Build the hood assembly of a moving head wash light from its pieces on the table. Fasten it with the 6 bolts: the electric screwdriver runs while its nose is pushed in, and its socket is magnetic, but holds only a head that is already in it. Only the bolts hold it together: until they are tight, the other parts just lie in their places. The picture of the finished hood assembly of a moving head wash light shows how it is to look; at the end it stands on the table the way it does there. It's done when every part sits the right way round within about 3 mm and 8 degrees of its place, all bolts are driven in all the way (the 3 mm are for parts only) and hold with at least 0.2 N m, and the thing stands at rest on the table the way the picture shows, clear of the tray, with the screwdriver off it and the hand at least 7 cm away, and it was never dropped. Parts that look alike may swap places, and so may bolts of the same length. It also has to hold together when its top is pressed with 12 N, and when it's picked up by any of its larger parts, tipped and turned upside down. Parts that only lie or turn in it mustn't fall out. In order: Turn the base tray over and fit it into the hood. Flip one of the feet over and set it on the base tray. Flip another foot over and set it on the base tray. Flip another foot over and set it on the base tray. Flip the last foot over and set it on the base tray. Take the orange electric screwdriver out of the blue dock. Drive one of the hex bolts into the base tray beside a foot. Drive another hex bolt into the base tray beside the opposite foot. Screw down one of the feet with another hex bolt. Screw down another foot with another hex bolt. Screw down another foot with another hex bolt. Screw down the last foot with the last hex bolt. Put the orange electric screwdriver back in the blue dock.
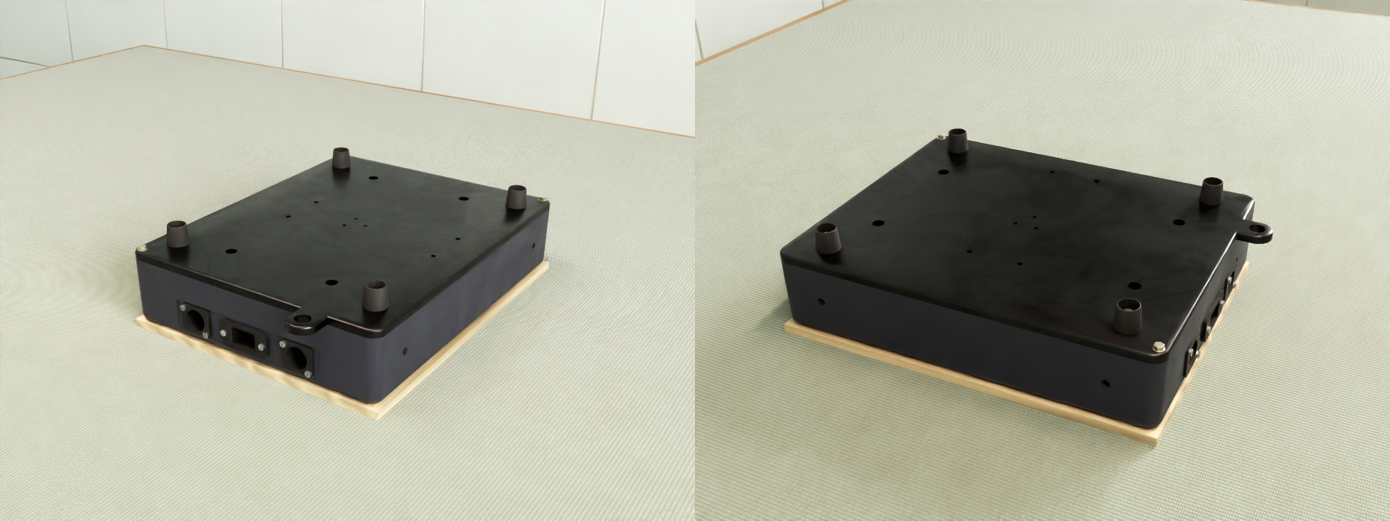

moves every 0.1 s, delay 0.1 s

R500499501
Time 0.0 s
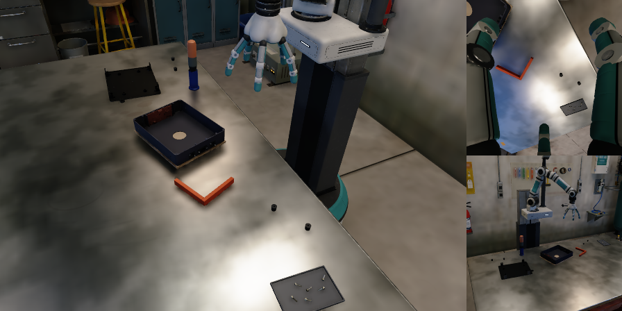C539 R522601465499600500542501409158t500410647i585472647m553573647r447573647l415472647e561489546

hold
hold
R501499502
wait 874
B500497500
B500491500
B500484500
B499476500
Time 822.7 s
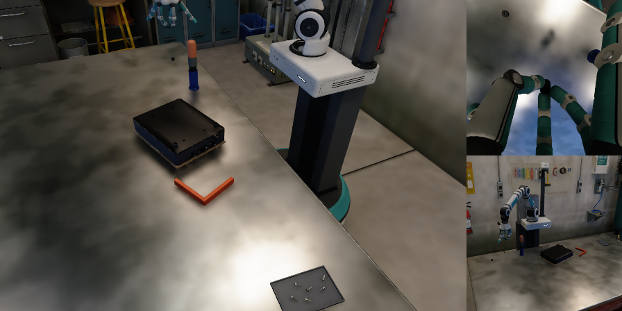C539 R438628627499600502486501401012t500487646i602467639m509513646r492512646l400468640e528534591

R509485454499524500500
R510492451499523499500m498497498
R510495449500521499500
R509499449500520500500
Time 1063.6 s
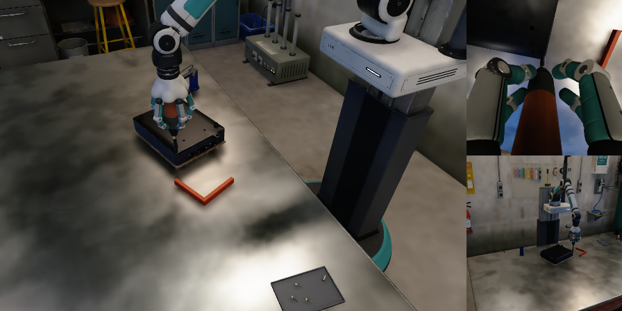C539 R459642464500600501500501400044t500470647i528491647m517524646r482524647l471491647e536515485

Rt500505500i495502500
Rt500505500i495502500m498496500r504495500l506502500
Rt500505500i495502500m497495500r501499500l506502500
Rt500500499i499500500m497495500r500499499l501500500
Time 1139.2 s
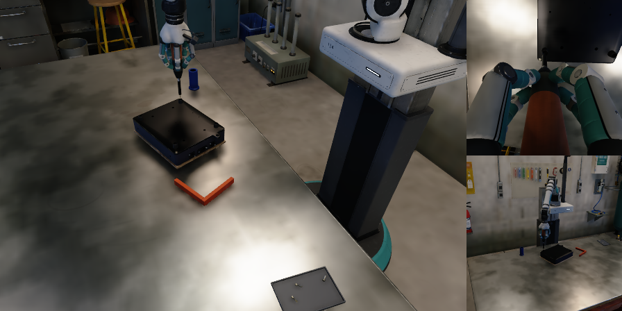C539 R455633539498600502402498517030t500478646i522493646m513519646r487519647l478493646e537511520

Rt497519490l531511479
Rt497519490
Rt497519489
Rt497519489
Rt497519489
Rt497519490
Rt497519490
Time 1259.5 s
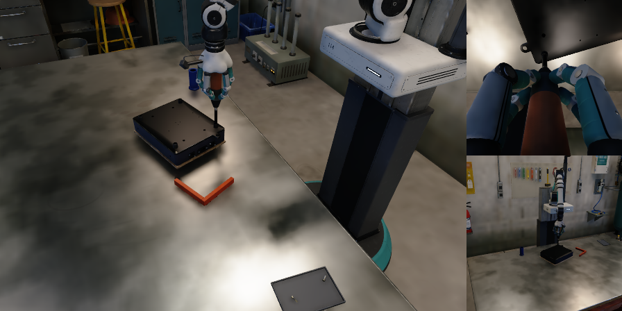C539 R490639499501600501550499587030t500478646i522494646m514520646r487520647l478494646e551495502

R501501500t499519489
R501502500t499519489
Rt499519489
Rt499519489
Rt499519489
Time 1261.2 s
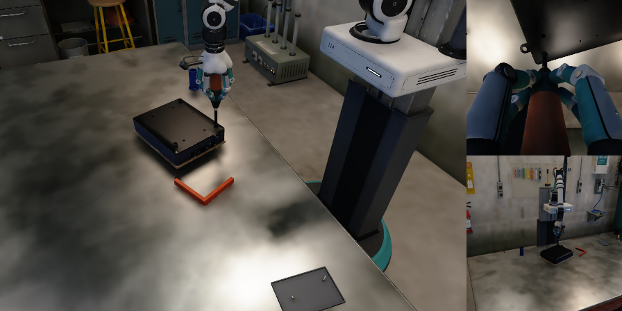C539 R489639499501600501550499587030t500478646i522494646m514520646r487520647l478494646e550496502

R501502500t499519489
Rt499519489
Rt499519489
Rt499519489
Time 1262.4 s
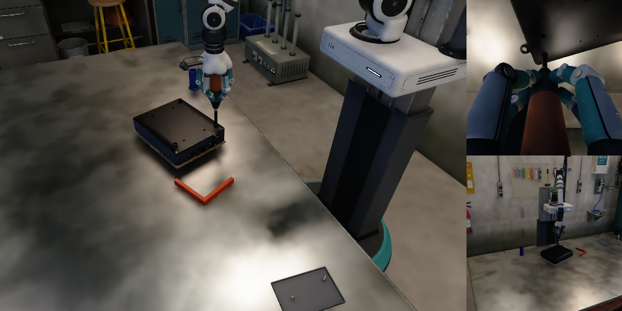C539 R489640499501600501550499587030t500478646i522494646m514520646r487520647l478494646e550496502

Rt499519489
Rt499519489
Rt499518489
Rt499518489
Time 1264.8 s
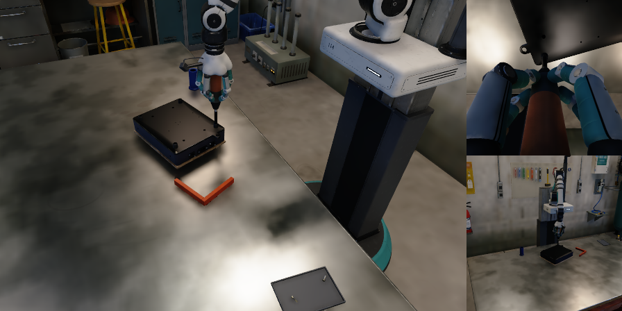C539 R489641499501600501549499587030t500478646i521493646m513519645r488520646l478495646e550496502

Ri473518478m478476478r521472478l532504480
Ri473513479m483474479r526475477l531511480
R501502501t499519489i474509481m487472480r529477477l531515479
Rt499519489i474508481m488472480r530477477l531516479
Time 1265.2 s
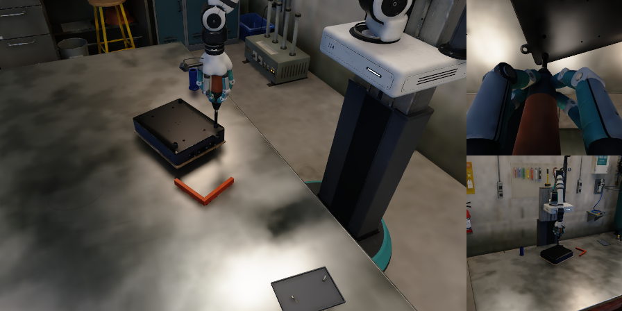C539 R490641499501600500550499587031t500478646i520499644m506522644r481517647l477489647e549496502

Rt499519489i474508481l531516479
Rt499519489i473508481m487472481r529476477l531516479
R501501501t499520489m487473481l531516479
Rt499520489
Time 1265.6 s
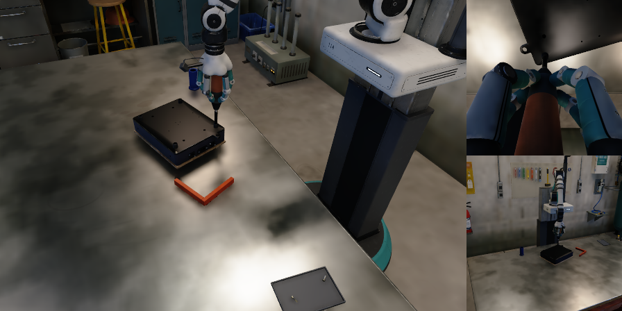C539 R490641499501600501550499587030t500478646i520497645m509521645r483519647l477491647e549496502

R501500501t499520489i472509480m485473480l531515479
R501497501t499520489
R501495501t499520489m484473480
R501494501t499520489l530514479
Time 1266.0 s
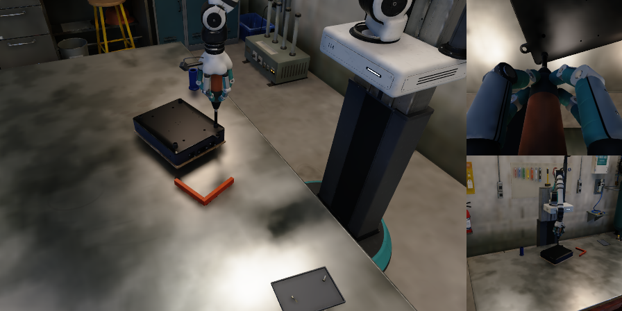C539 R490640499501600501550499587030t500478646i521495645m512520646r486520647l477493646e550496502

Rt499510495i484506491m490485491r514486490l516507491
Rt500501500i499501500m499500500r499499500l500499500
Rt500499500i500501500m499501500r498500500l499499500
hold
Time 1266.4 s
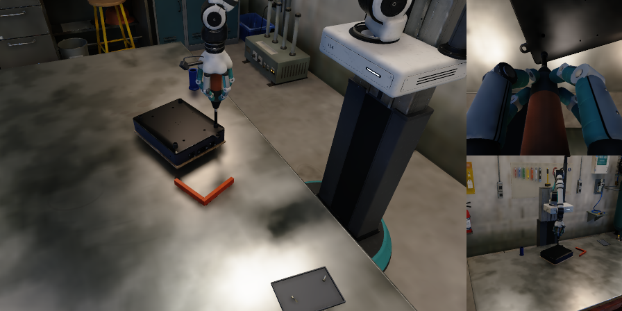C539 R490639499501600501550499587034t500476647i523494647m514521647r485521647l476493647e551496502

Rt500500499i500501499m499500499r500500499l500500499
Rt500499499r500500499l500500499
Rt500497500i502500499m501502499r499502500l497499500
Rt500497500i503499499r499502500l497499500
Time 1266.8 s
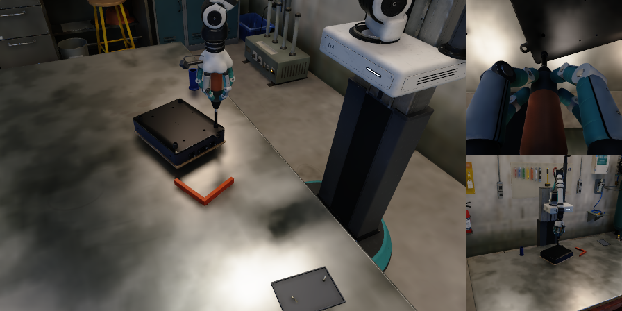C539 R490639499501600501550499587037t500474646i524494646m513523646r483522647l474492647e551495502

Ri502499499l498499500
Rt500499500i502498501m501500501
R501499501t500499500m502499501
R501499502500500501500
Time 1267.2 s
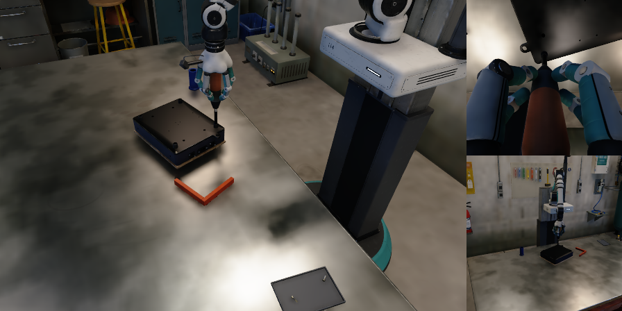C539 R490639499501600501550499587040t500472646i527493646m515524646r483524647l472491647e551495502

R501500502t500498500i501499500m502500500l499499500
R501500502i501499500
R501500502499500501500m501501500
Ri501499500
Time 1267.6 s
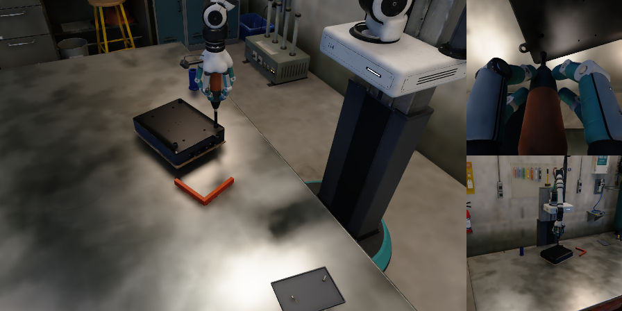C539 R489639500500600500550500587042t500470646i528491646m517524647r483524647l472491647e551495502

R502499501500500500500
hold
hold
hold
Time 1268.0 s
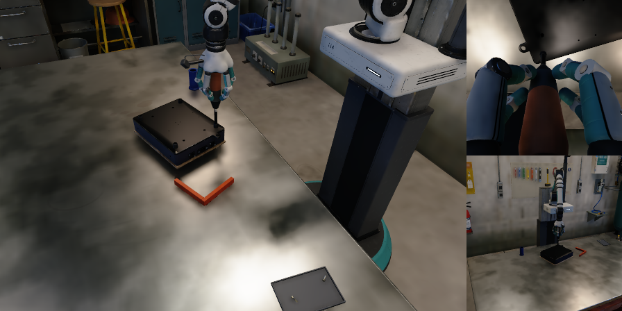C539 R490639500500600501550500587043t500470646i528491646m517524647r483524647l471491647e551495502

hold
Ri499500500m499499500r501498499l501501500
Rt500504500i496501500m497496500r503495499l505502500
Rr503495500
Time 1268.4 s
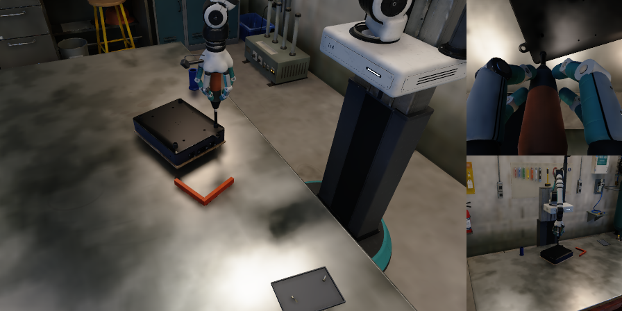C539 R490639500500600501550500587042t500470646i528491646m517524647r483523647l472491647e551495502

Rt500504500i496501500m497496500r503496500l505502500
Rt500499500i496502500m497495500r503496500l505502500
Ri495502500m500499500r500501500l501500500
Rt500507497i491503496m494492495r506492495l510503495
Rt500517492i480507488m487482487r514482487l522507487
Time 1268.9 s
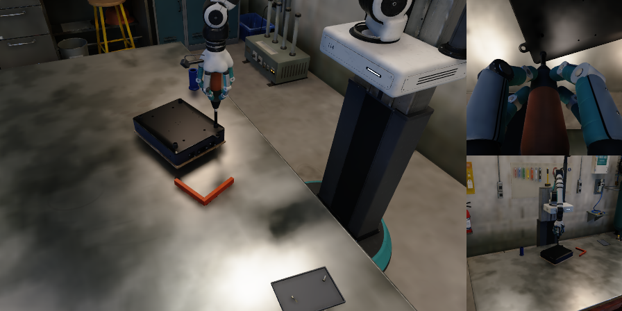C539 R490639500500600501550500587034t500473646i524492647m514520647r485520647l476492648e551495502

R500499500t500523488i470510479m481474479r520474479l532510478
Rr519474479
R501497501l531510479
hold
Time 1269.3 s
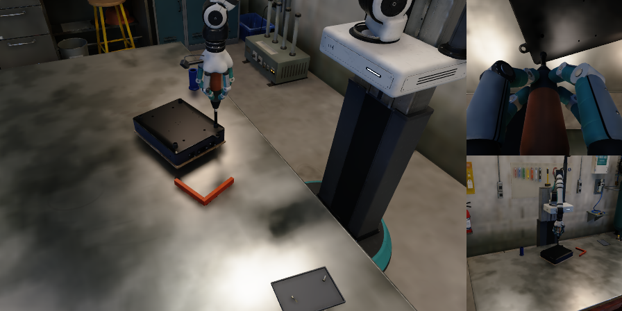C539 R490639500500600500550500587030t500476646i522493646m513518646r487518646l478493646e551495502

hold
hold
Rt500521488
hold
Rl530511479
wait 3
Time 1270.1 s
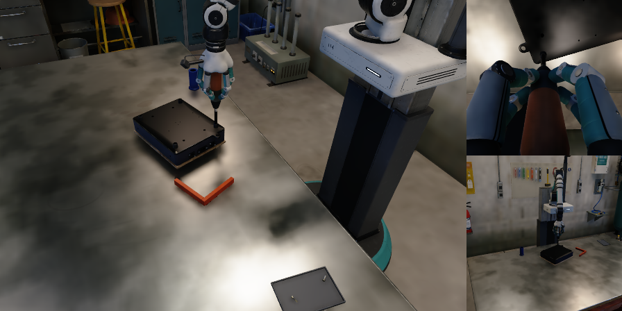C539 R490639500500600500550500587030t500476645i522493646m513518646r487518646l478493646e551495502

hold
hold
hold
hold
hold
hold
hold
Ri472510481
hold
hold
hold
hold
hold
Rm481476480
hold
Rl530511480
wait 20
R501495501
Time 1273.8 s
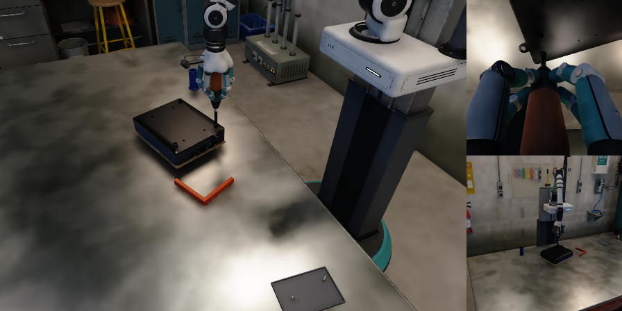C539 R490639500500600500550500587030t500476645i522493646m513518646r487518646l478493646e551495502

R501493501
R501491500l530512480
R501491500t500521488
R501491499
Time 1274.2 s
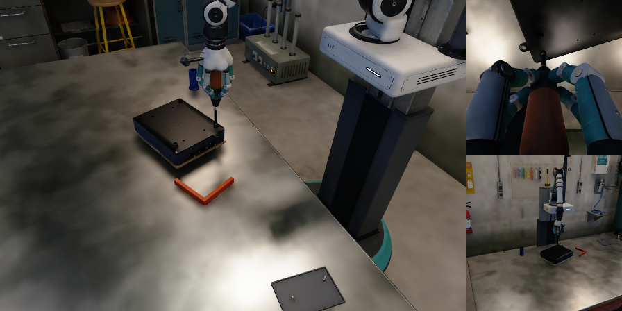C539 R490637500499600500550500587030t500476645i522493646m513518646r487518646l478493646e552494502

R502490500
R501487500
R501483500i473510482
R501484500
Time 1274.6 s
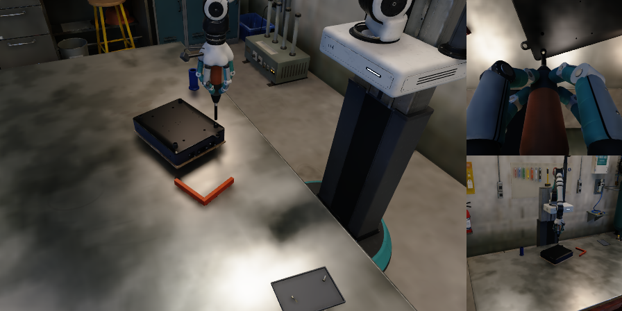C539 R490632500500600501550500587030t500476645i522493646m513518646r487518646l478493646e556491502

R501487499
R504493491500498500500
R507499481500495500500
R509501476500494500500
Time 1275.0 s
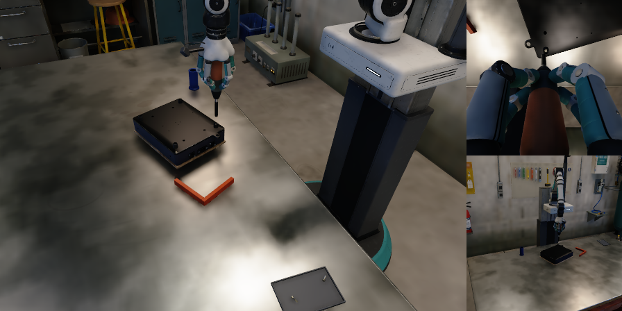C539 R491629496499600501547500588030t500476645i522493646m513518646r487518646l478493646e558490501

R509501476500494500500
R511501469500492500500
R514503458499489500500
R515504452499488500500
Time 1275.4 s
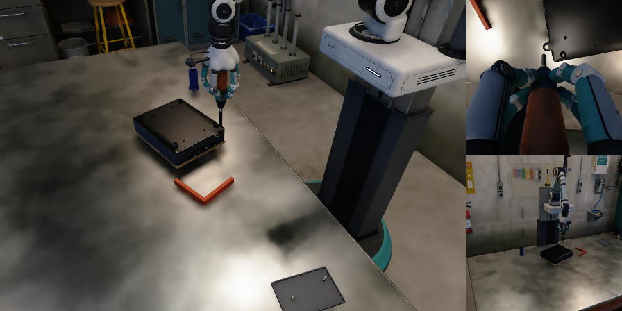C539 R496631482499600501536500593030t500476645i522493646m513518646r487518646l478493646e560490494

R516505451500488500500
R516504452500488500500
R517504453499487500500r519474479
R516504453499487500500
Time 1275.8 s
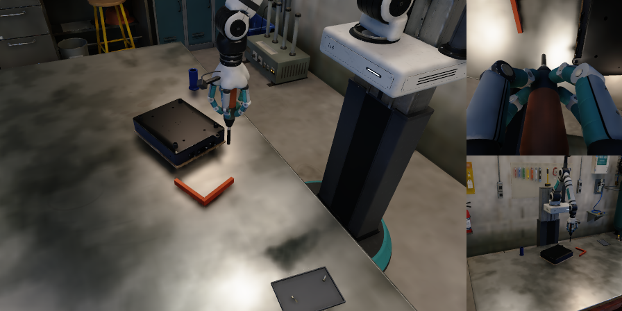C539 R501633463499600501521499598030t500476645i522493646m513518646r487518646l478493646e560490487

R515505452499488500500t500522487
R516505452499488500500
R517505451499488500500
R518504451499488500500
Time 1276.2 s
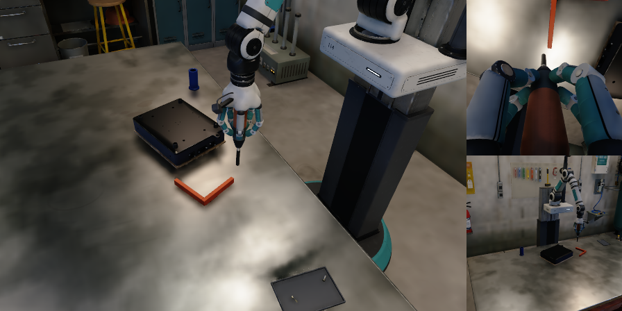C539 R508636442499600501502499600030t500476645i522493646m513518646r487518646l478493646e562493477

R517503451499488500500
R516504452499487500500
R515504451499487500500
R515504452499488500500
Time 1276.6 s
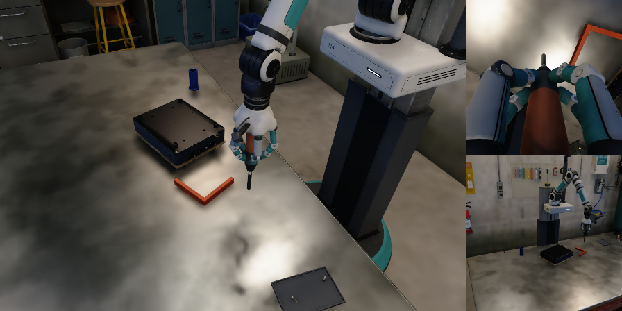C539 R516639418499600500481500598030t500476645i522493646m513518646r487518646l478493646e564498463

R515504453499488500500
R515504452499488500500r519473478
R517504451500488499500
R518505452500488500500
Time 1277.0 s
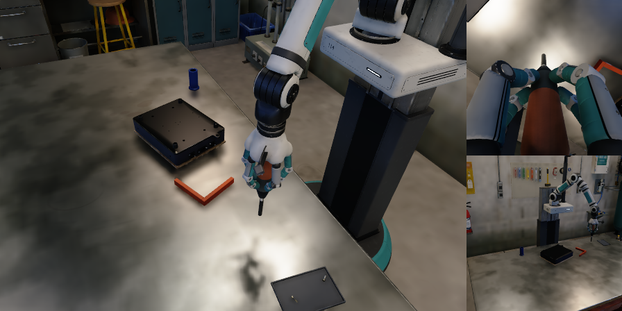C539 R523642396499600500464499593029t500476645i522493646m513518646r487518646l478493646e566505452

R517506453499488500500
R516505453499488500500
R515504453499488500500
R516504453499487500500
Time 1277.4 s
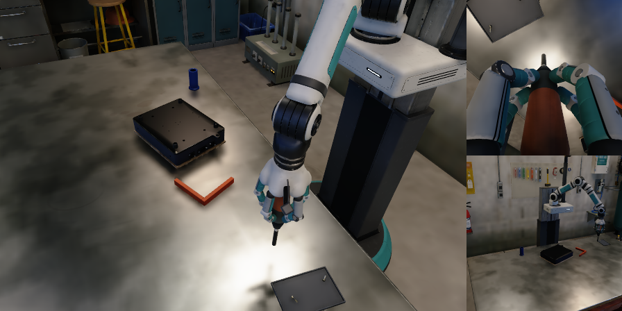C539 R529645378499600501450499587029t500476645i522493646m513518646r487518646l478493646e568512444

R517505453499488500500m480476480
R516507456499489500500l529511480
R513509463499490500500
R508510477499494500500i473510483
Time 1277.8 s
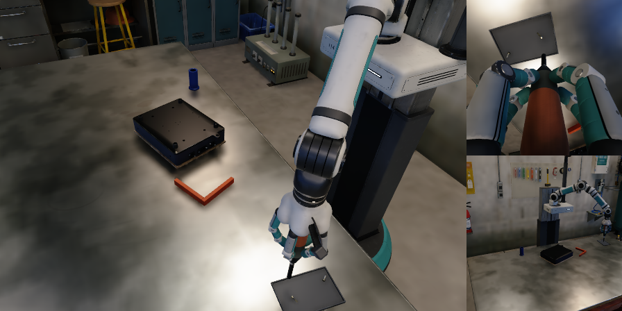C539 R536649357499600500434499575029t500476645i522493646m513519646r487518646l478493646e572526432

R503510491m481475480
R500506499
hold
Ri473509483
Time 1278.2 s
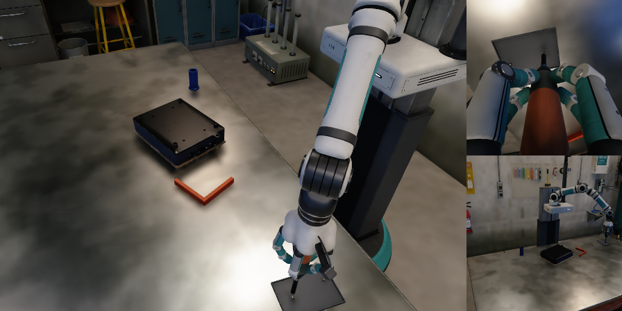C539 R537653354499600500433500574029t500476645i522494646m513519646r487518646l478493646e572530430

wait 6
Rr520474478
hold
hold
hold
hold
hold
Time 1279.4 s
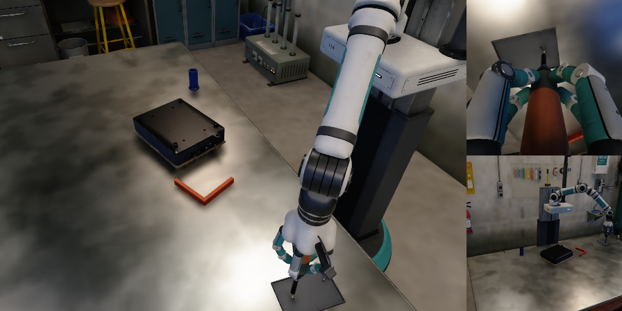C539 R537653354499600500433500574029t500476645i522493646m513518646r487518646l478493646e572530430

hold
hold
hold
hold
hold
hold
Ri474509483
hold
hold
hold
hold
hold
hold
Ri474509484
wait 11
Rr520473477
hold
hold
hold
hold
hold
hold
R501498501
R500498498
R500499496
R500500496
R501501498
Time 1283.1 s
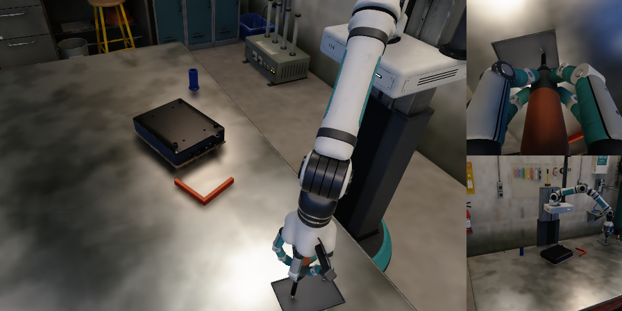C539 R537653353499600500433500574029t500476645i522493646m513518646r487518646l478493646e572531429

R501500499
R500500501
R500501501
hold
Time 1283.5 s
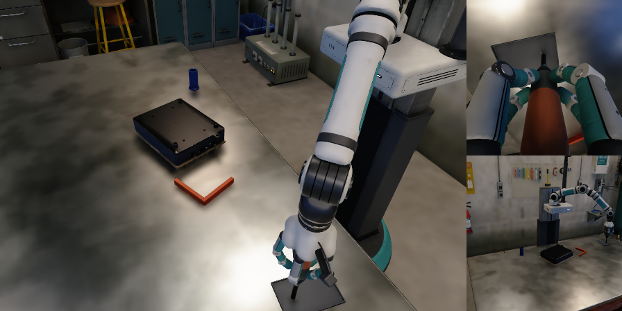C539 R537654352499600500433500574029t500476645i522493646m513518646r487518646l478493646e572533429

Rr519473478
R501500502
Rt501522487
Rt501522487
Rt501522487
Rt501522487
Rt501522487
Rt501522487
